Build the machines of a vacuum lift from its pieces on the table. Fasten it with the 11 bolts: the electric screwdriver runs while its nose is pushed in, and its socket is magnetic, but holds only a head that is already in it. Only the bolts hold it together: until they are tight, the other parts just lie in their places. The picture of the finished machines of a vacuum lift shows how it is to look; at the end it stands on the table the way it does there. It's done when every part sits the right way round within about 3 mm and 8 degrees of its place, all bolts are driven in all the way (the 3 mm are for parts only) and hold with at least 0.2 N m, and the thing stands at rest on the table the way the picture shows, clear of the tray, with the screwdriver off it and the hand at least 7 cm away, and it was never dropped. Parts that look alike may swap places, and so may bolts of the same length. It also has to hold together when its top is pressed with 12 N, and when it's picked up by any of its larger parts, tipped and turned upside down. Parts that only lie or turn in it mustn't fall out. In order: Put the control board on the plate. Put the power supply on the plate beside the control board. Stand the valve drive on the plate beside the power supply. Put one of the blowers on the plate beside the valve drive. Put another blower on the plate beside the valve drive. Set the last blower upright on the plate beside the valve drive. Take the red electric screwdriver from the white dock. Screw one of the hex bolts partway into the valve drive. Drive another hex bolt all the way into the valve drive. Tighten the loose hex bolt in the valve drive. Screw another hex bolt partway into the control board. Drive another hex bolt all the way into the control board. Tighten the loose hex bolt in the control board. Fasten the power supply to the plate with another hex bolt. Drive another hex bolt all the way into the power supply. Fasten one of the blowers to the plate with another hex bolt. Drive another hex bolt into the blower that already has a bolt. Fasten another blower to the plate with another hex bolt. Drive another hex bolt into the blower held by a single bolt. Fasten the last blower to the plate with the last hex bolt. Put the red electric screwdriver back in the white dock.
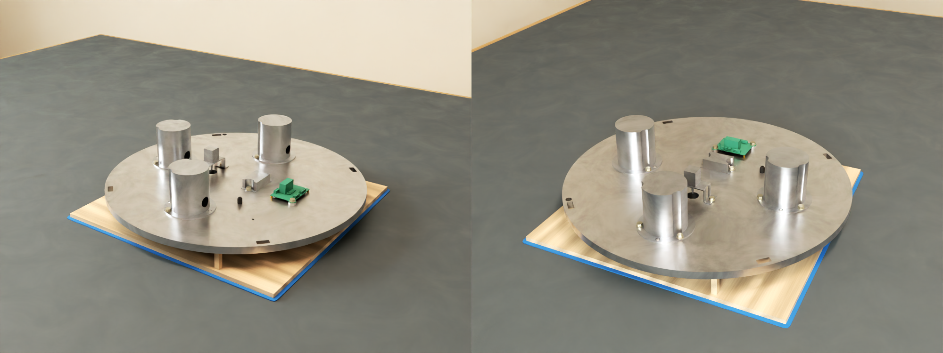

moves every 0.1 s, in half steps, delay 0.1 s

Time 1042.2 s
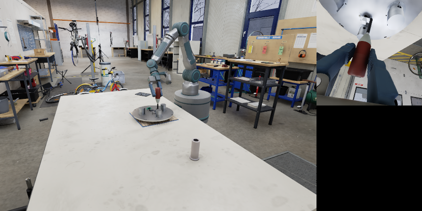C519 R508587561525577441592499538037e547470637

hold
hold
hold
hold
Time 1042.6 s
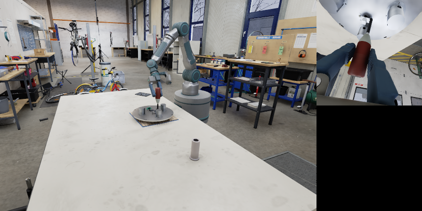C519 R508587561525577441592500538037e547470637

R502504501
hold
hold
R502504501
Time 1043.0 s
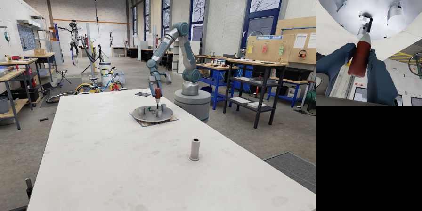C519 R508587561525577441592500538037e547470637

R502506501
hold
hold
hold
